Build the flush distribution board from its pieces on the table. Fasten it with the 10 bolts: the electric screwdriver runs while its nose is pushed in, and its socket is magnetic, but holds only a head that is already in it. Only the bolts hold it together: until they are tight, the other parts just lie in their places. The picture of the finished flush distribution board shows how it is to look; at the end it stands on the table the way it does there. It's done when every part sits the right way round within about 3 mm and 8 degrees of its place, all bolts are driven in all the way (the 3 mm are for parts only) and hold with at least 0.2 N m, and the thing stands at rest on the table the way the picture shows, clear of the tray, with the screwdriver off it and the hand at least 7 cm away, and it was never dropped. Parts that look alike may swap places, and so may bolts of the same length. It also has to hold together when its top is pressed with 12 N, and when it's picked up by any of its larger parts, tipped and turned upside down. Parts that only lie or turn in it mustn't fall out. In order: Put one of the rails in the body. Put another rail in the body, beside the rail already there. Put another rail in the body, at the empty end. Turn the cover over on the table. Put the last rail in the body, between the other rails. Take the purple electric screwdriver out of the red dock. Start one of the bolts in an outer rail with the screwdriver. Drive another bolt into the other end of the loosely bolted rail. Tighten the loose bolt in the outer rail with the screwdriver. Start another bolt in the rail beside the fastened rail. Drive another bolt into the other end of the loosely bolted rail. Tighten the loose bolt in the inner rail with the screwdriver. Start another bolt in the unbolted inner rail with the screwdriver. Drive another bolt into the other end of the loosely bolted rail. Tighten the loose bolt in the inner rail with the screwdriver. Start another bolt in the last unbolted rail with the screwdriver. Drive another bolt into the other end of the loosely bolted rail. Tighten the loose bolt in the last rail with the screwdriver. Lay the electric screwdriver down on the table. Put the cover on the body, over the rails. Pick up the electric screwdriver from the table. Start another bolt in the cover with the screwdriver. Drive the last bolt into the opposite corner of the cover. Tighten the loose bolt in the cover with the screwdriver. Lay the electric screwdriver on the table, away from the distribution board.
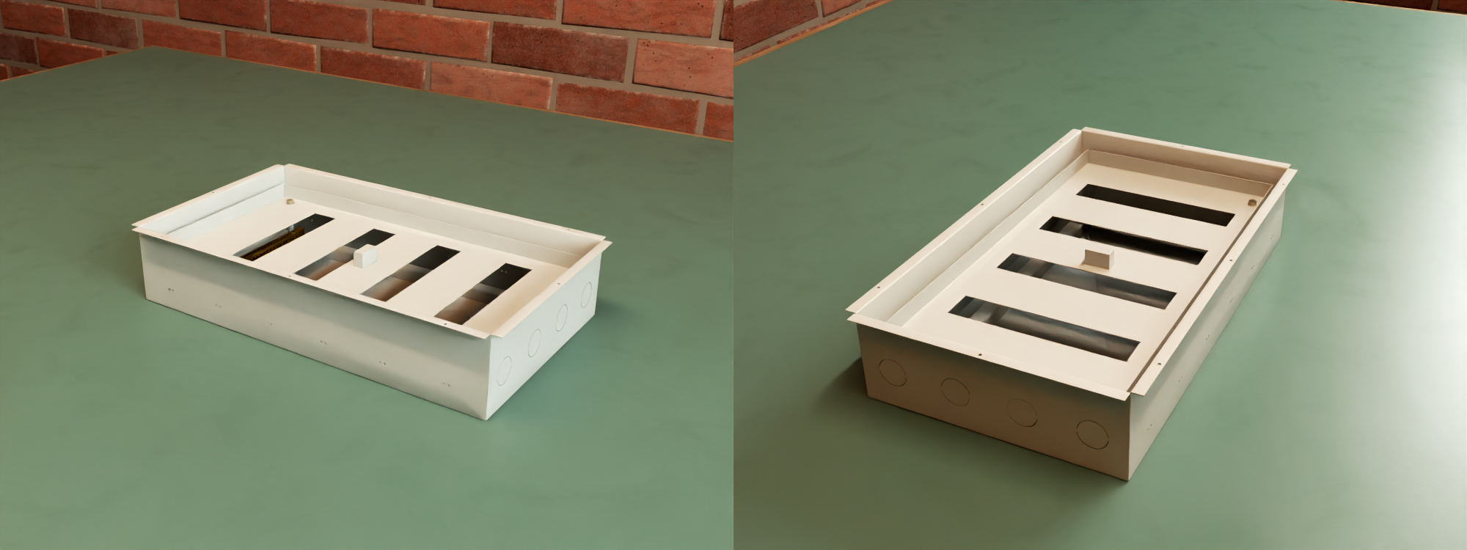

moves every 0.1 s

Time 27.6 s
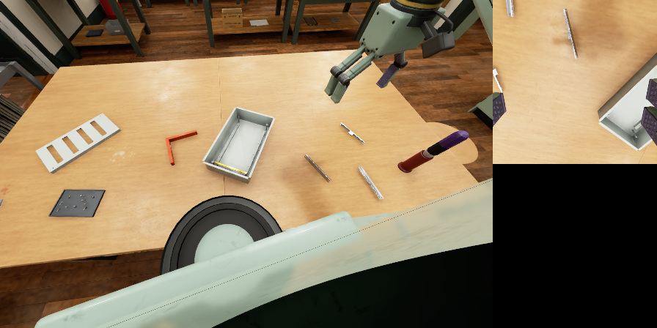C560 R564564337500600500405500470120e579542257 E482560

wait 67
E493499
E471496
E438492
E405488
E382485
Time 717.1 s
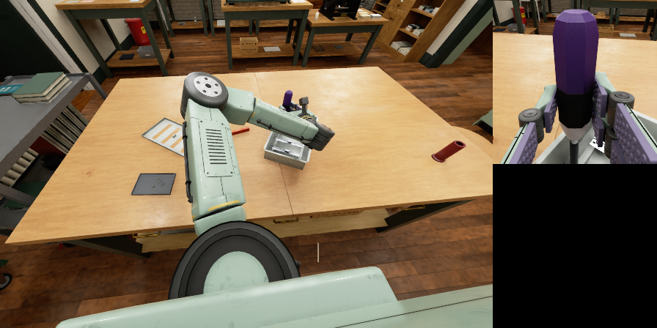C553 R544609406476523594597500524030e476558338 E492554

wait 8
R499501499
R499502499
R500502499
R500502500
R500502500
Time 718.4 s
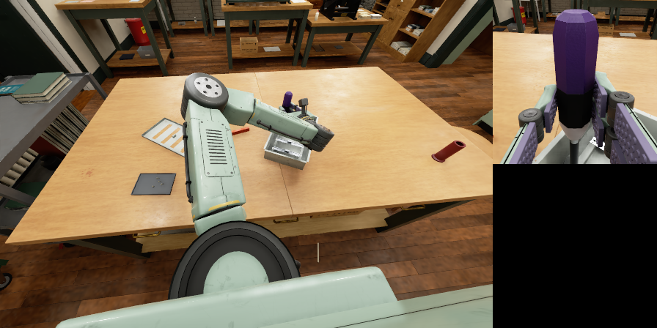C553 R544610406476523594597500524030e477558339 E492554

R500502500
R500499500
hold
hold
hold
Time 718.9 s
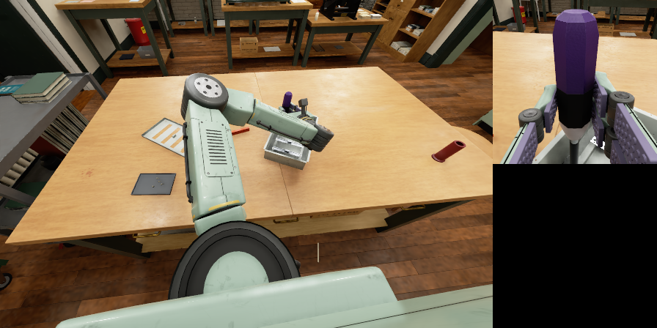C553 R544610406476523594597500524030e477558339 E492554

hold
hold
hold
hold
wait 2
R501500500
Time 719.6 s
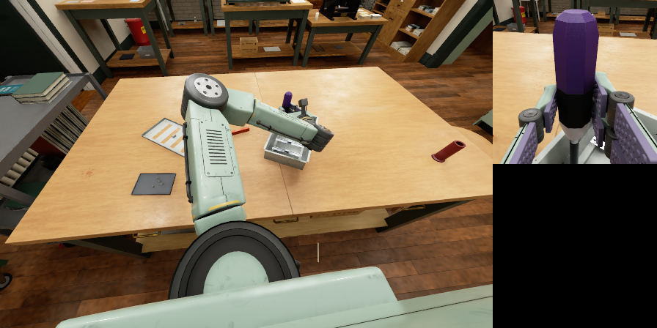C553 R544610406476523594597500524030e477558339 E492554

R501500501
R500500501
R498500500
R499500499
R500500498
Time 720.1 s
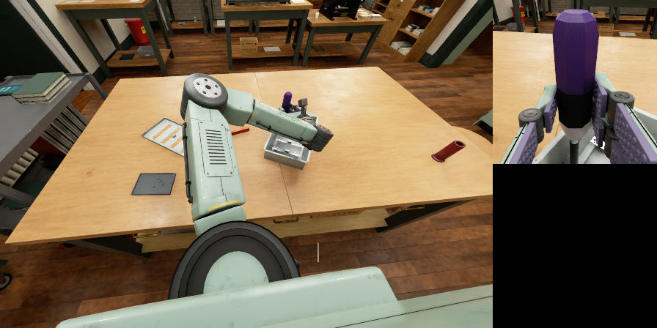C553 R544610406477523594597500524030e476559339 E492554

hold
R502500499
R502500500
R502500501
R501500501
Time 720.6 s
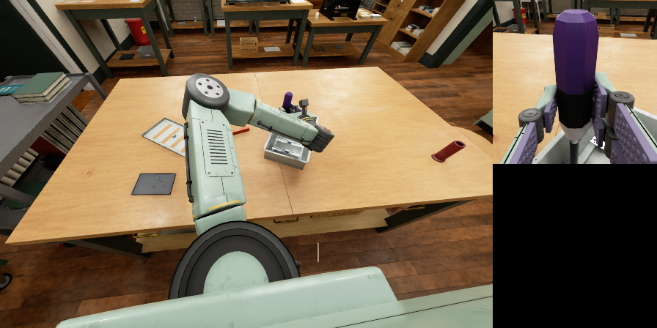C553 R544610406476523594597501525030e477559339 E492554

R500501500
R499503500
R500505500
R500506501
R500506501
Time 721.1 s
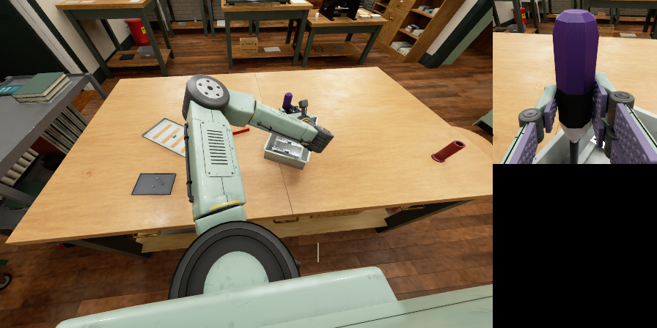C553 R544611406476522594597501524030e477559339 E492554

hold
hold
hold
hold
R500504501
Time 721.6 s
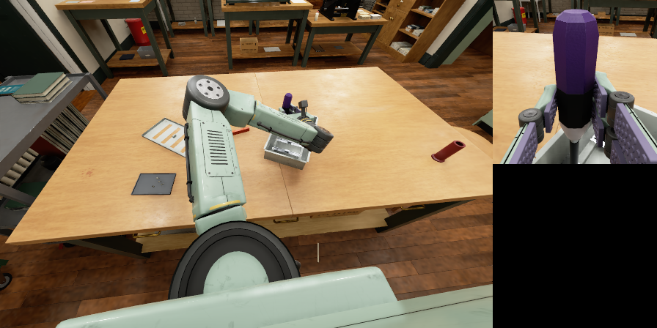C553 R544611406476523594597501524030e477560339 E492554

hold
hold
hold
hold
R500504500
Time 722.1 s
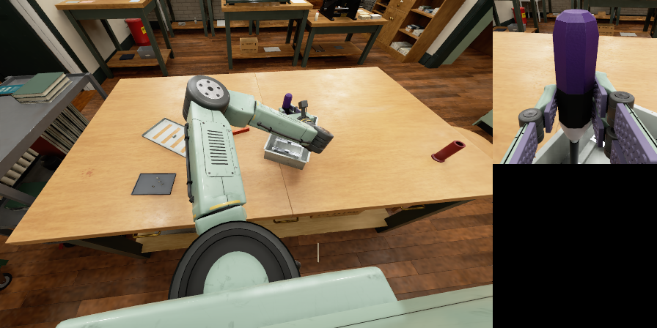C553 R544612406476523594597501524030e477560339 E492554

hold
R500504501
R500504501
hold
hold
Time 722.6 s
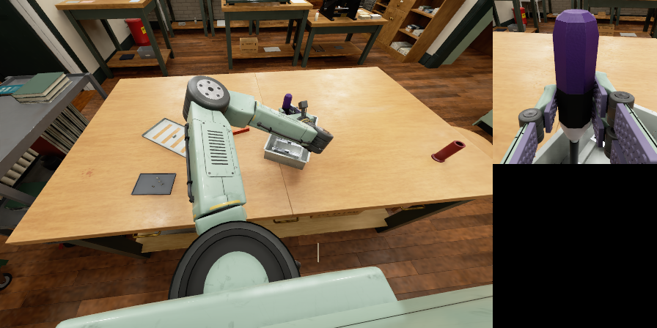C553 R544612406476522594597501524030e477560339 E492554

hold
hold
R500504501
hold
hold
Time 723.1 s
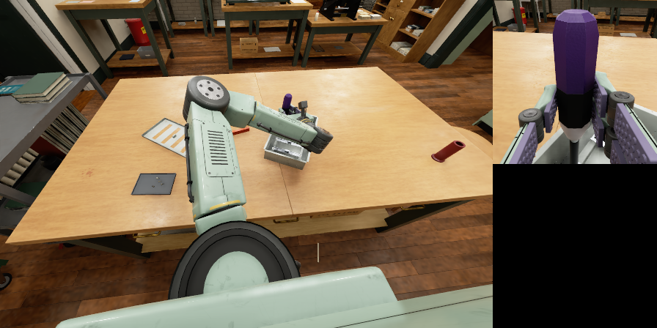C553 R544612406476523594597501524030e477560339 E492554

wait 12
R500502500
R499500500500499500500
R500499500500498500500
R500498500500497500500
R500498500
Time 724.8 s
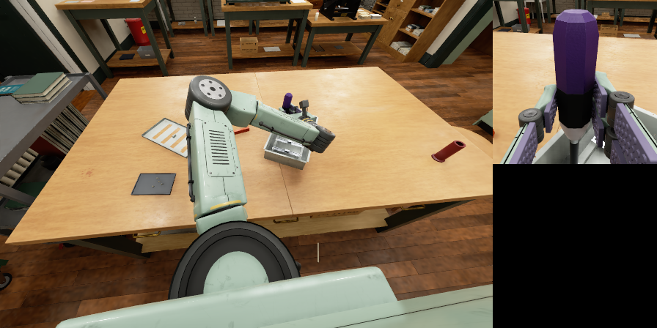C553 R544611406473522594596501527030e478560339 E492554

R499496500500498499500
R499493500
R500491499
R500494499
hold
